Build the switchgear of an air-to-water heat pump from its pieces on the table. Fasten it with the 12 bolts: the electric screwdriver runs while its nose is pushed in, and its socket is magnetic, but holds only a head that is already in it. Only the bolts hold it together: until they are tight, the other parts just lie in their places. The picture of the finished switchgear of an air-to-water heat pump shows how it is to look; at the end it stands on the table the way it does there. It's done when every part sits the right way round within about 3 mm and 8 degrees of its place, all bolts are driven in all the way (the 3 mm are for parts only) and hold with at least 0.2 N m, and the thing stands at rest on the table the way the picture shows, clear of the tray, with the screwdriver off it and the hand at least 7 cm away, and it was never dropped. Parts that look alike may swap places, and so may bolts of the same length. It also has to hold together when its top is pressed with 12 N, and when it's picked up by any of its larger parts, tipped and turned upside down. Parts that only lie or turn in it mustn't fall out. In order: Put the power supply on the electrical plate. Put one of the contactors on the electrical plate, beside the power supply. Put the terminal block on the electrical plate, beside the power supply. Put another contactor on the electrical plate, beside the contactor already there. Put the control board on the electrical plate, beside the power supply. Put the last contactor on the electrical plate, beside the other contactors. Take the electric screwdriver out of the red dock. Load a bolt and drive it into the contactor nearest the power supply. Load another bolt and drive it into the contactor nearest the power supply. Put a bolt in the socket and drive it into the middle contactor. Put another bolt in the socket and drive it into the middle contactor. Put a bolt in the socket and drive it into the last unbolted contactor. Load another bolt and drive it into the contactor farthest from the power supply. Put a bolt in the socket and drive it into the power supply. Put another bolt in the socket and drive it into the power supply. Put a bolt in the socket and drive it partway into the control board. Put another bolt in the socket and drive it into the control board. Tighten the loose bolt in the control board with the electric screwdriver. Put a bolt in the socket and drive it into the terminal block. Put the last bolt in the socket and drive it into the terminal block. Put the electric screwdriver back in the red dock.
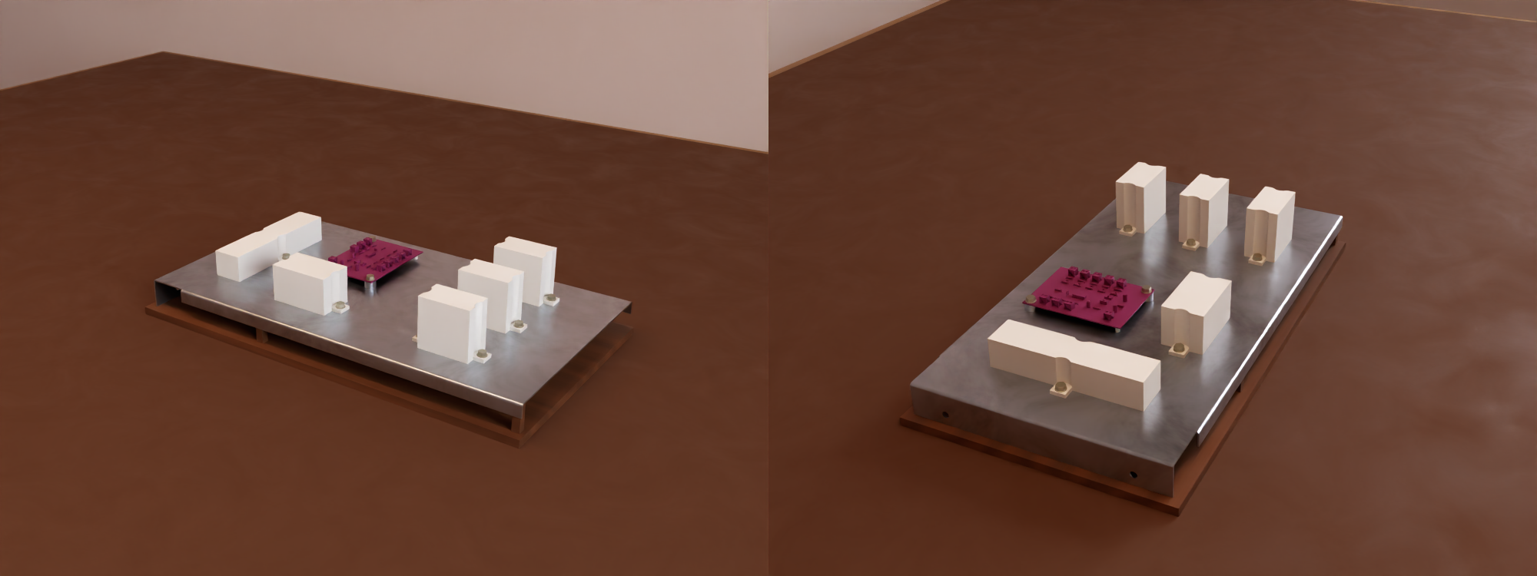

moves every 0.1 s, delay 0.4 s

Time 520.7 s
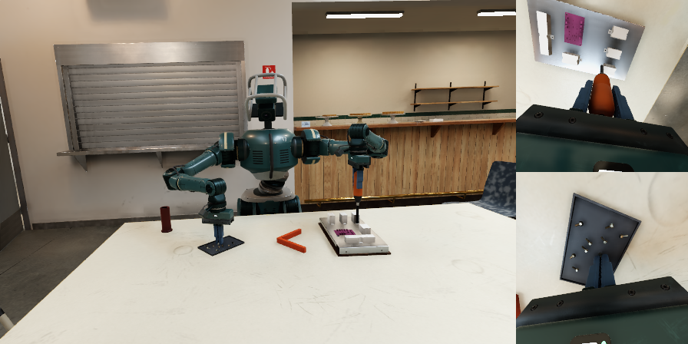C511 R459619518500600502403499526002e407564572 L595572537502600501500499600034e639542595

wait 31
R500498500
R500493500
R500484500
R501474500500499500500
R508469505500495497500
R521470514500487491500
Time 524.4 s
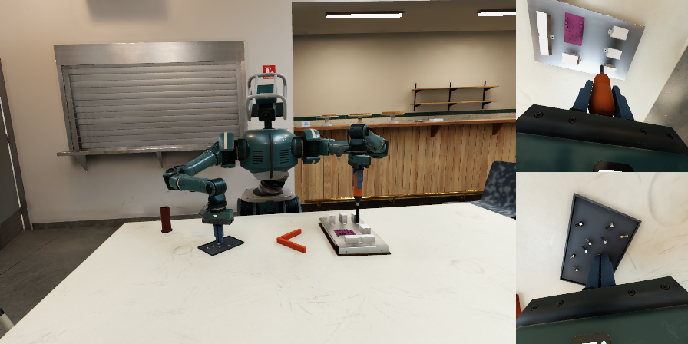C511 R459619518500600502403499526002e407564572 L595572537502600501500499600034e639542594

R533476522499480485500
R540483527497475481500
R543487529495473479500 L500497500
R544489529493473478500 L500495500
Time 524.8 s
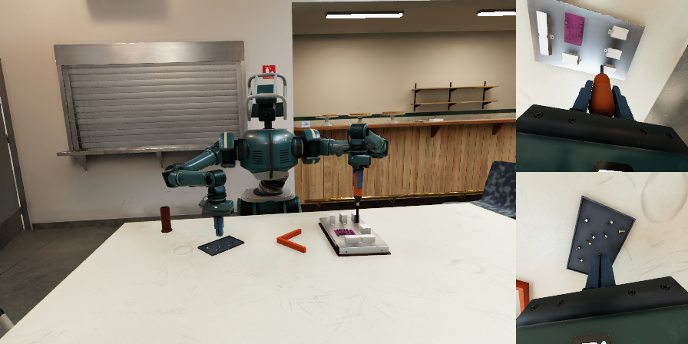C511 R460609518501600502403501523002e406561571 L595572537502600501500499600034e639542594

R544490527491474478500e495508509 L500490500
R543490524489475479500 L500484499e499490499
R543491519488475479500 L499480499e499483498
R543493514486476478500e505518504 L497472499e497477497
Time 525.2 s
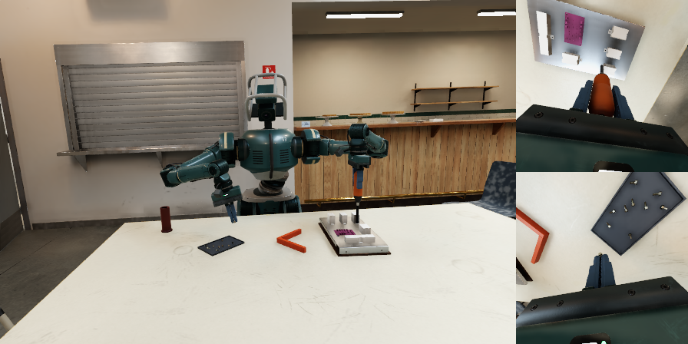C511 R476601529525597502404525489002e403562574 L595572537502600501500499600034e639542594

R547495508482477477500 L487468498e492472492
R552495501478477474500 L470471496e485470484
R556494492475477473500 L456476494e479466479
R556498485472479472500 L449482494e475467477
